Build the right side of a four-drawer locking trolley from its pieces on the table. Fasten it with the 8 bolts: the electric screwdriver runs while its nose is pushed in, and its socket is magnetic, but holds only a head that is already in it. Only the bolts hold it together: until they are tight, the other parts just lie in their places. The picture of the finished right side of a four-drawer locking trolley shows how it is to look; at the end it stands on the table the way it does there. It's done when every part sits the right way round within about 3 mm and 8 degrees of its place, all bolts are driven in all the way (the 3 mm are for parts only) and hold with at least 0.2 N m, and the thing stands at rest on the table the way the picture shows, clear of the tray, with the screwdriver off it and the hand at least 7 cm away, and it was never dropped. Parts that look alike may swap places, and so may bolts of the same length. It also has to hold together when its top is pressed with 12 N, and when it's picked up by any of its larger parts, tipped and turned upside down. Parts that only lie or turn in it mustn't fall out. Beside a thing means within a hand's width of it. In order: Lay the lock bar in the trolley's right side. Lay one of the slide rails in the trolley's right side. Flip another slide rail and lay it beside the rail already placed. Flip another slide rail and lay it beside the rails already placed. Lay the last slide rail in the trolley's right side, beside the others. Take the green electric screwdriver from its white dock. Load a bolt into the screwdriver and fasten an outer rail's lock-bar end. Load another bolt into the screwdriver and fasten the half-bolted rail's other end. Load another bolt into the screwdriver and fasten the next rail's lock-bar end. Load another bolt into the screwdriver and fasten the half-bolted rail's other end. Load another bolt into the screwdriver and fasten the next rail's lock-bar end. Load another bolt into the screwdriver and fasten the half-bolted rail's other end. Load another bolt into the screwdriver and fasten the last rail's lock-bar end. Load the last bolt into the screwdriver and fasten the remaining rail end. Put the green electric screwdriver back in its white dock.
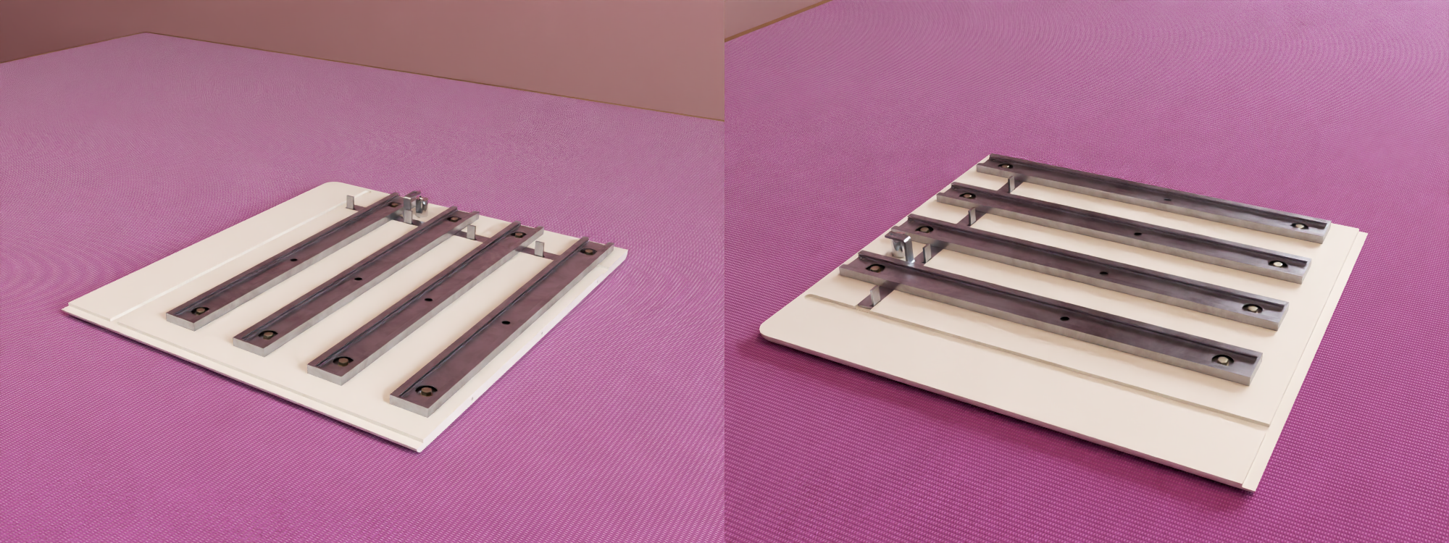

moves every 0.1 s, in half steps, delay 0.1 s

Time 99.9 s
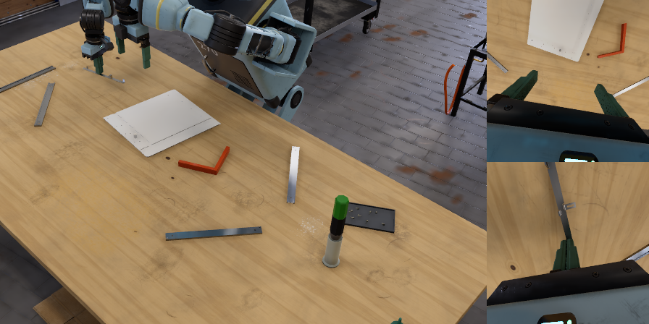C540 R374806744499600499449498414000e381741821 L423739654500600500573500431110e492700625

R543462407496514503500
R542468404496514503500
R542474404496514503500
R545480402496512503500
R549484399496512503500e469540375
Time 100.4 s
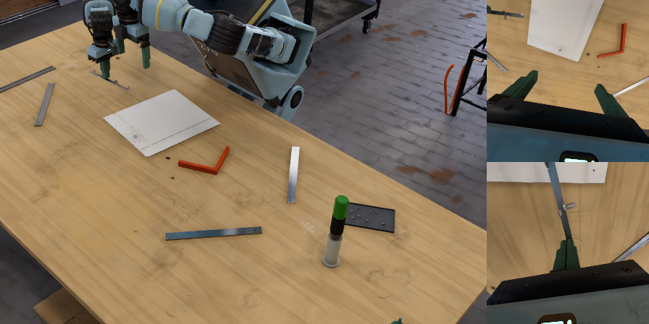C540 R385798718496600496439494421000e368757794 L423739654500600500573500431110e492700625

R549492404496514503500
R550498406496514503500e486516382
R551512412496512503500e495508391
R553522413494512503500e501500396
R552528415494512503500e508502400
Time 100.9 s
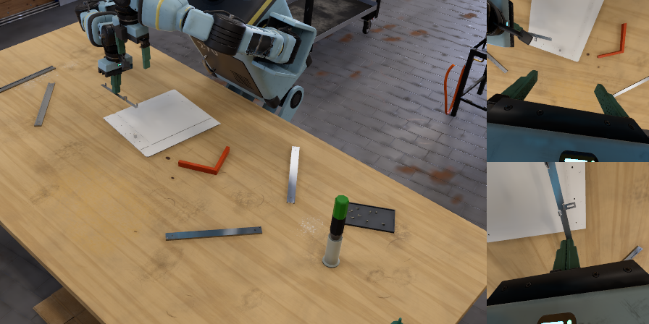C540 R399799693492599493430490430000e366761763 L423739654500600500573500431110e492700625

R551532416496512503500
R543532428496512503500
R534536448497508501500
R521540468497504501500
R511544483
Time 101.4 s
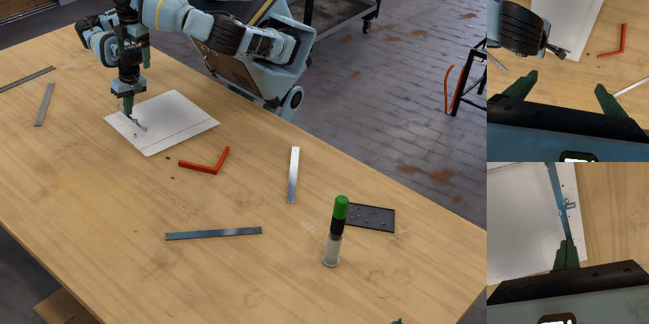C540 R409808677489599492424486436000e371766743 L423739654500600500573500431110e492700625

R505544496
R503538499
R500526500
R500514500
hold
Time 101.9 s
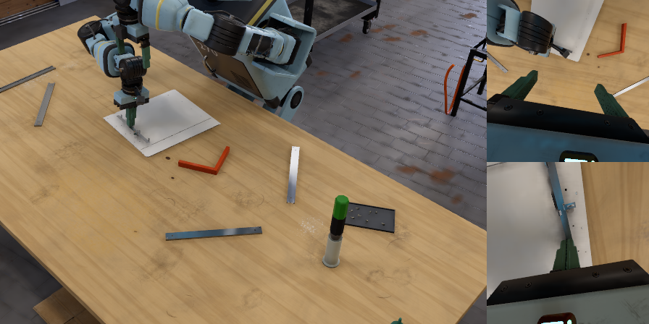C540 R410817676489599491424486436000e373770744 L423739654500600500573500431110e492700625

hold
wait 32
R502504501
R502508501
R502510501
R502508501
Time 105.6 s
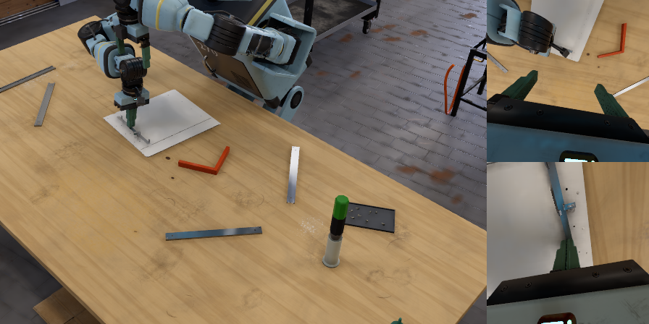C540 R410818676489599491424486436000e373771744 L423739654500600500573500431110e492700625

R502506501
R502504501
hold
R502504501
R503504504
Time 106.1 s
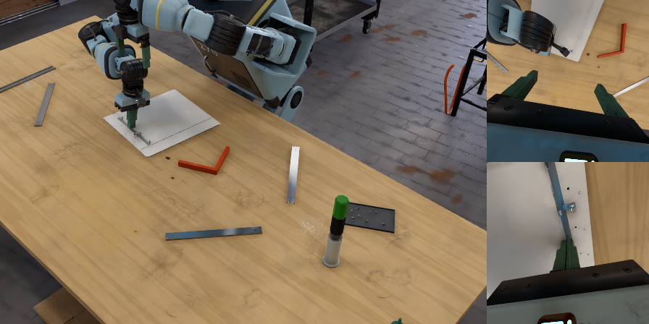C540 R411819676489599491424486436000e373772744 L423739654500600500573500431110e492700625

R503504504501500498500
R501504503502500496500
R501504503503500495500e499494502
R502504501506500492500
R502504501508500489500
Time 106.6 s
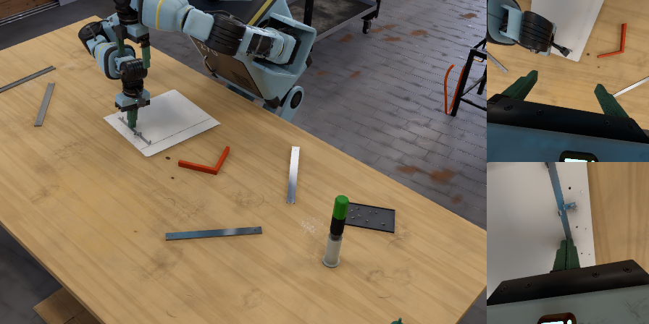C540 R411819677491599493424489436000e373771744 L423739654500600500573500431110e492700625

R502504501508500489500
R502504501508500489500
R502504501506500492500
R502504501505500496500
hold
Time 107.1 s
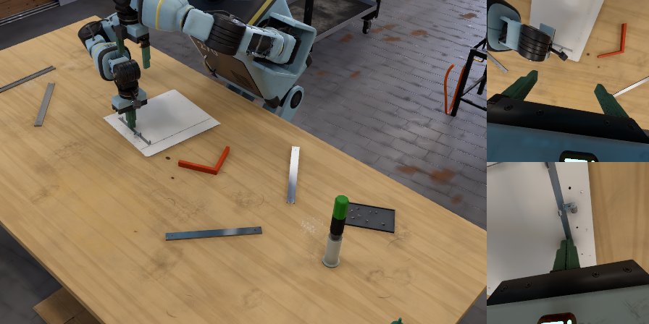C540 R411819677499600499423499436000e373771744 L423739654500600500573500431110e492700625

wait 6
R500502500
R500502500501500498514
hold
hold
hold
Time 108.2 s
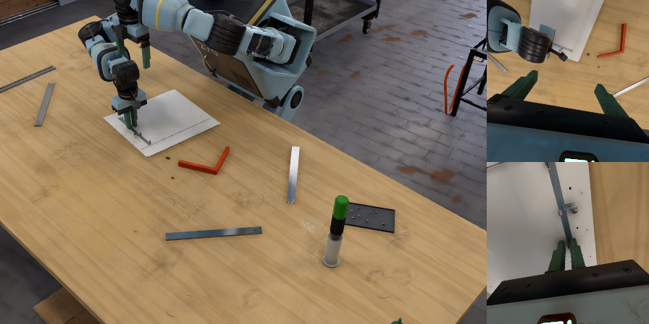C540 R411820677501600500423500436014e373771744 L423739654500600500573500431110e492700625

R499498502
R499492502
R500482500
R501474498
R501464498
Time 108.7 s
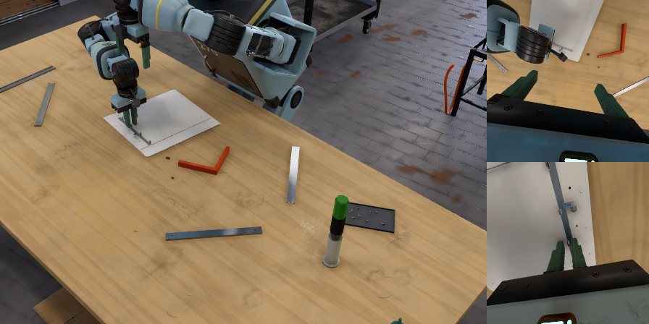C540 R411816677500600500423500436014e373769743 L423739654500600500573500431110e492700625

R498454499
R497450501
R498458499e493470492
R500470500e492468494
R500484500
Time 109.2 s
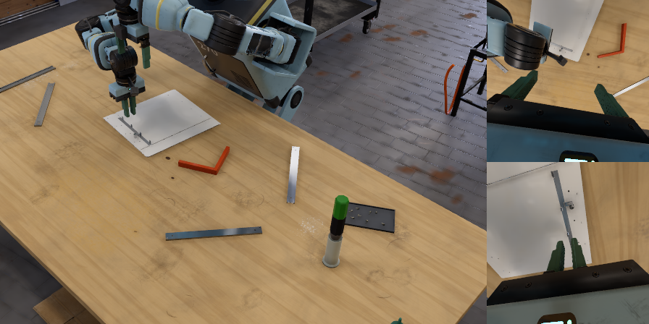C540 R411805677500600500423500436014e371763742 L423739654500600500573500431110e492700625

R500492500e495480497
R500496500
hold
hold
hold
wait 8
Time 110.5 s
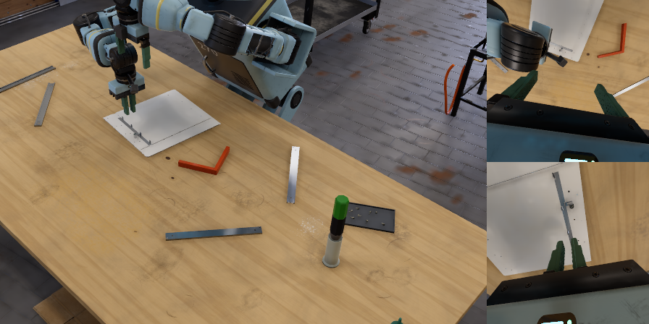C540 R411804677501600500423500436014e370760741 L423739654500600500573500431110e492700625

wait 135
L507504495
L516510488
L527520476
L538530466
L552538453
L560544443e568524450
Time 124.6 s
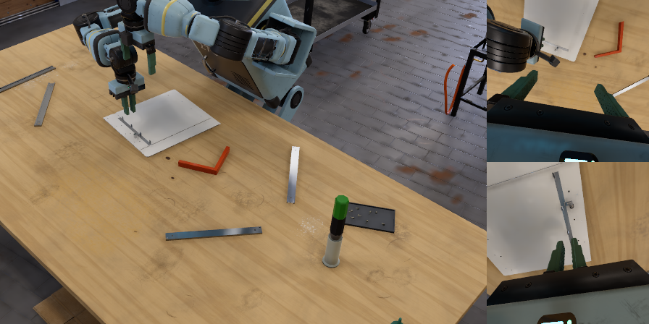C540 R411804677501600500423500436014e370760742 L430745649500600500573500431110e501704616

R494500503500502500500 L567550438
R484500509500504500504 L570554440
R465498520500508500500 L572554441
R447496531502512501505 L570552440e583532467
R431496540502514501500 L570554440
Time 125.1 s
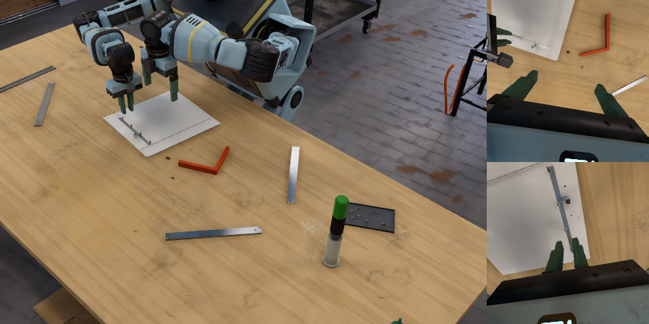C540 R405804679500600500421500439023e368759748 L448758632500600501573501431110e522713605

R418498547500516500505 L572556441
R410498550500520500500 L573554439
R407500550500520500504 L571552438e584534491
R406500552500520500500e494482576 L569550439
R406498554502520501505 L567550438
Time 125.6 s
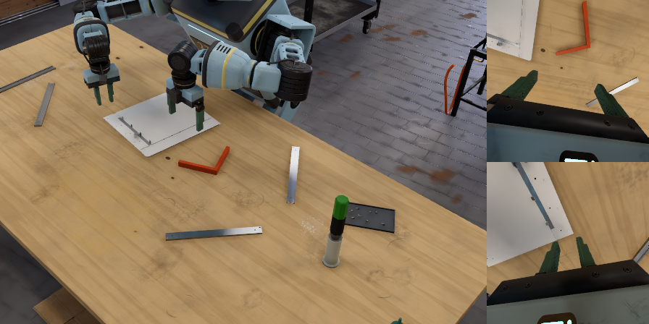C540 R383803692501600500412501453032e364757769 L468773616500600501573501431110e545723601

R406496554502520501500 L563550441
R408500553500520500505 L558548447
R409498551500518500500 L548536457
R407496550499518502505 L537526465
R408498549501520503500e504484534 L526518477
